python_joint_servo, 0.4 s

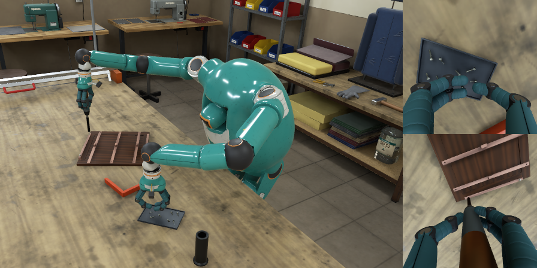R joints 60 77 -20 74 78 -103 -39, 521 -511 175, 4 2 -100, 71 70 4, 19, tips 0 -18 144, 12 16 145, -12 19 145. L joints 89 55 -79 96 -97 77 29, 505 164 31, -1 0 -100, 85 -53 0, 7, tips 0 13 129, 12 -11 130, -12 -12 130. Torso joints 434. Base. Camera 950 1110 890, -49 -73 -47, -84 54 5
right.servo_j([1.052, 1.336, -0.348, 1.289, 1.363, -1.799, -0.673])
right.gripper.move(0.019)
right.move_thumb(0.000, -0.018, 0.144)
right.move_index(0.012, 0.016, 0.145)
right.move_middle(-0.012, 0.019, 0.145)
left.servo_j([1.559, 0.960, -1.372, 1.670, -1.692, 1.336, 0.508])
left.gripper.move(0.007)
left.move_thumb(0.000, 0.013, 0.129)
left.move_index(0.012, -0.011, 0.130)
left.move_middle(-0.012, -0.012, 0.130)
torso.move(0.434)
base.move(0.000, 0.000, 0.000)

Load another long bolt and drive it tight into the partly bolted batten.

right.servo_j([1.039, 1.335, -0.347, 1.292, 1.362, -1.788, -0.674])
right.gripper.move(0.004)
right.move_thumb(0.000, 0.009, 0.130)
right.move_index(0.012, -0.003, 0.137)
right.move_middle(-0.012, -0.005, 0.134)
